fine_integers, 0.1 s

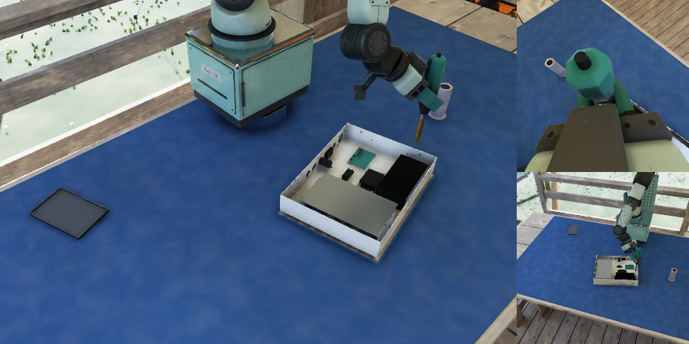R 446 113 216, 38 64 -66, 87 -50 1, 38. Camera 876 -760 830, -55 49 -68, 67 74 0
44569,11297,21598,-22035,-12826,-10008,3839

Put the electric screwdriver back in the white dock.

43805,16677,22073,-22012,-12825,-10052,39
